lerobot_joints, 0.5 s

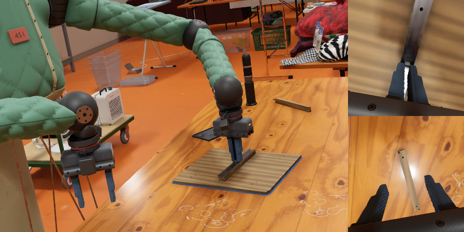R joints 51 74 -71 128 -110 81 -65, 549 -383 150, 0 0 -100, 88 48 0, 60. L joints 63 38 -88 101 66 -79 -36, 722 119 40, 1 0 -100, -98 19 -1, 7. Torso joints 766. Camera 1190 -1274 635, -41 87 -29, 91 38 -15
{"right_j1.pos": 50.7, "right_j2.pos": 74.2, "right_j3.pos": -71.0, "right_j4.pos": 127.6, "right_j5.pos": -110.1, "right_j6.pos": 81.0, "right_j7.pos": -65.3, "right_grip.pos": 54, "left_j1.pos": 63.0, "left_j2.pos": 38.1, "left_j3.pos": -87.5, "left_j4.pos": 100.7, "left_j5.pos": 65.9, "left_j6.pos": -79.3, "left_j7.pos": -36.2, "left_grip.pos": 6, "t1.pos": 766.2}

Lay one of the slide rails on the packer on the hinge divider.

{"right_j1.pos": 50.8, "right_j2.pos": 74.2, "right_j3.pos": -71.0, "right_j4.pos": 127.7, "right_j5.pos": -110.1, "right_j6.pos": 81.1, "right_j7.pos": -65.3, "right_grip.pos": 54, "left_j1.pos": 62.9, "left_j2.pos": 38.0, "left_j3.pos": -87.7, "left_j4.pos": 100.9, "left_j5.pos": 65.3, "left_j6.pos": -79.6, "left_j7.pos": -35.7, "left_grip.pos": 0, "t1.pos": 766.0}
